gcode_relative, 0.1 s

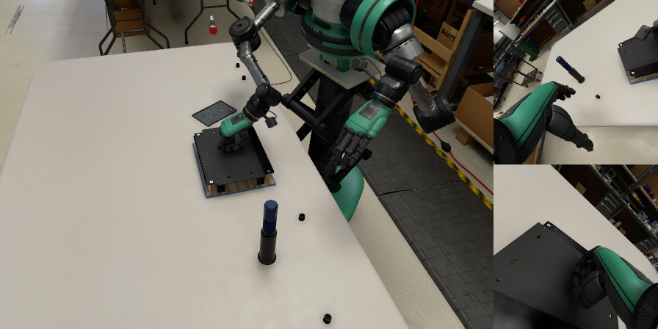R 539 132 49, 7 -2 -100, 95 -30 7, 0, tips 18 38 106, 19 57 109, 7 45 62, -10 43 56, -22 41 51. L 368 450 217, 0 0 -100, -99 -11 0, 96, tips 15 12 123, 21 -106 124, 4 -106 125, -13 -107 122, -28 -104 102. Base. Camera 965 905 819, -39 -62 -68, -85 53 1

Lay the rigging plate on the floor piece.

T1 G91 G1 X0.0 Y0.0 Z0.0 A0.0 B0.0 C0.0 S2.0
T1 M100 (thumb) 0.3 -1.3 -0.1
T1 M100 (index) -0.1 1.0 0.0
